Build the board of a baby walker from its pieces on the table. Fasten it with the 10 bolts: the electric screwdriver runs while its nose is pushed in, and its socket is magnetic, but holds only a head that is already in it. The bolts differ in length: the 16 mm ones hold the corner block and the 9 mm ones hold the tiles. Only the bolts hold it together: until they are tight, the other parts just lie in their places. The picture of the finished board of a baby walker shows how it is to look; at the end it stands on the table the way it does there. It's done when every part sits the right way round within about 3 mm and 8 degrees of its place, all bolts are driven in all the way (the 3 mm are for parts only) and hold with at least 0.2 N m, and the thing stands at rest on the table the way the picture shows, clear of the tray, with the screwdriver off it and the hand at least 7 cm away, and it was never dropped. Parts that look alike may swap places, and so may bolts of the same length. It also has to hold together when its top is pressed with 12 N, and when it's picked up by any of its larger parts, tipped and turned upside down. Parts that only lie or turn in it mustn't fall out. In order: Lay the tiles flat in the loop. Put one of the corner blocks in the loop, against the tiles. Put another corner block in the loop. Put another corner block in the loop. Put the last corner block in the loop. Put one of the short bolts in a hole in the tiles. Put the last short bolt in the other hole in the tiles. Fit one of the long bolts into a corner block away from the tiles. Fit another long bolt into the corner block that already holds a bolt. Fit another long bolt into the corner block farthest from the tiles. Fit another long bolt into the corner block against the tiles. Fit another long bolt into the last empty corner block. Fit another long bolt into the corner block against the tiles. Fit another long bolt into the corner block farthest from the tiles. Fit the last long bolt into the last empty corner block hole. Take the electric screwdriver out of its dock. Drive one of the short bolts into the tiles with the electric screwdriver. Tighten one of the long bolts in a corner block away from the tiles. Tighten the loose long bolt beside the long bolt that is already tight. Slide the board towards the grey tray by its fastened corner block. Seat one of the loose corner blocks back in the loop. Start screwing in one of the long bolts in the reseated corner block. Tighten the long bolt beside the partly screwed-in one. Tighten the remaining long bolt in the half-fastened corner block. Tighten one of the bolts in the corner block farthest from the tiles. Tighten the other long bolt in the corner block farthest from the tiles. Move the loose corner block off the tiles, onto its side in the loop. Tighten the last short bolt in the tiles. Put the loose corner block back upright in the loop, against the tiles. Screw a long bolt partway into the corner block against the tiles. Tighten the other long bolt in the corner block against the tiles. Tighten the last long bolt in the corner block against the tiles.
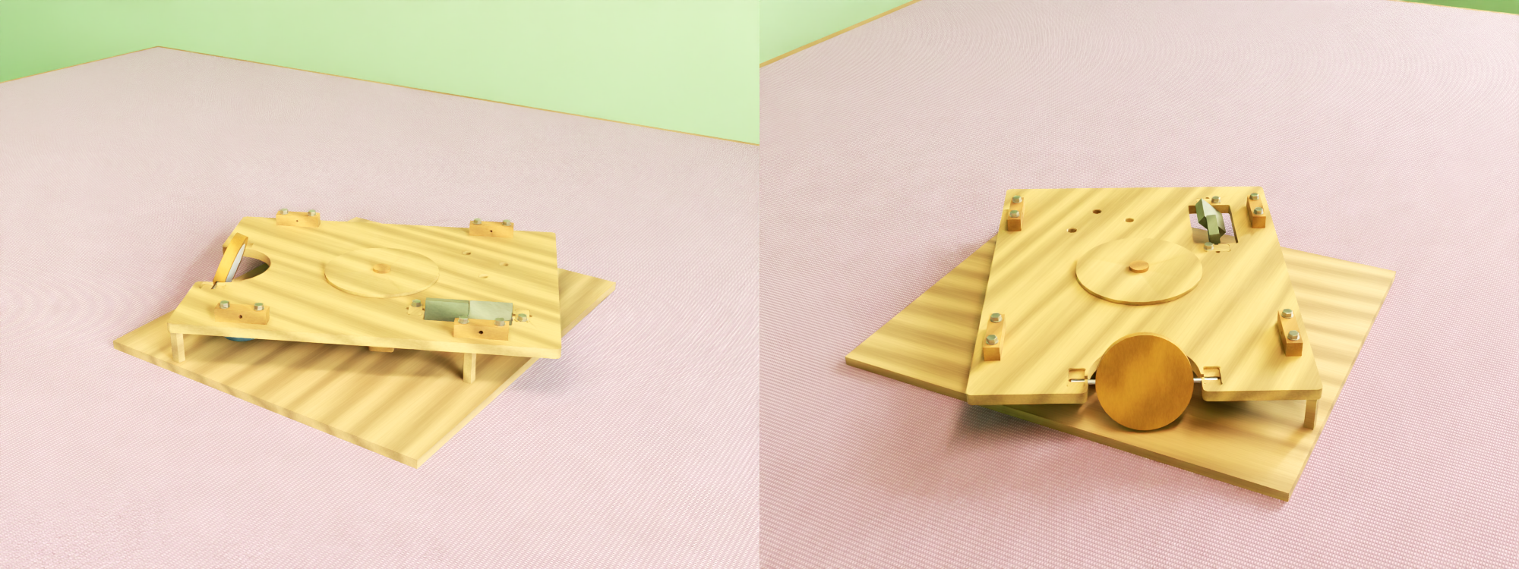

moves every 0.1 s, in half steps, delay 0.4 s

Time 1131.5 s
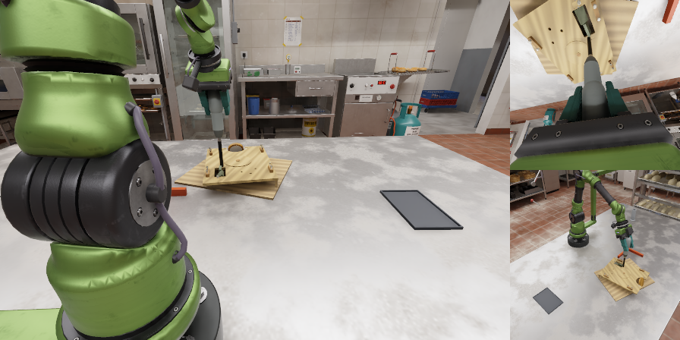C526 R470535406505588547400502508040e465453308

hold
hold
hold
hold
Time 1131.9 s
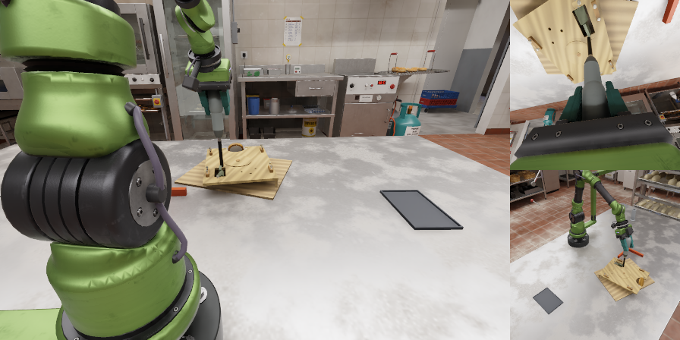C526 R470535406505588547400502508040e465453308

hold
hold
hold
hold
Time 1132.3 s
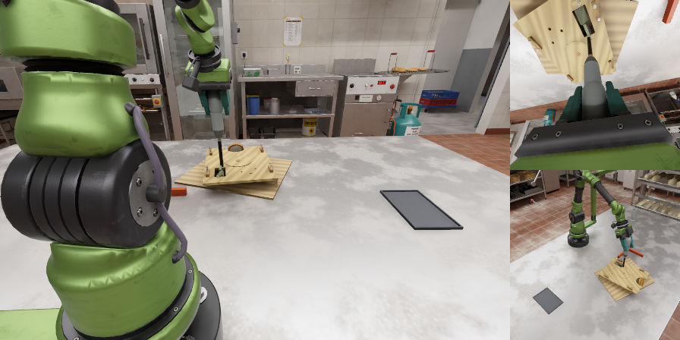C526 R470535406505588547400502508040e465453308

R500506500
R501504501499500501500
R504500501499500504500
R513500501499500510500
R525504499501500520500
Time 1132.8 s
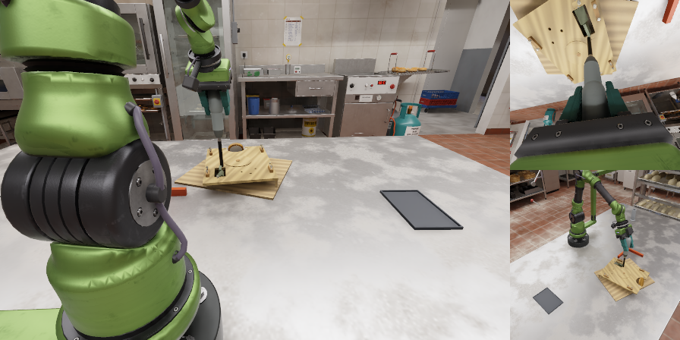C526 R470535406505588547400502508040e465453308

R535506497503500527500
R541508497503500530500
R542512498501500531500
R541514497501500531500
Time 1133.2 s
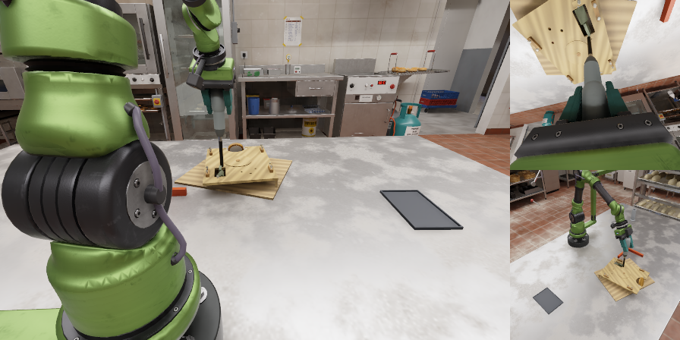C526 R472535406500588547400496508040e465453308

R531510496503500527500
R521506498502502518500
R511500499
R504492498500500503500
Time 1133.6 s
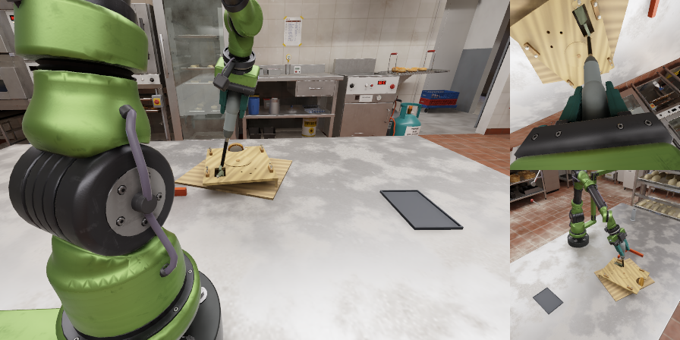C526 R481536405480585548404473507040e471454310

R502480507
R499484499
R500500500500500500500
hold
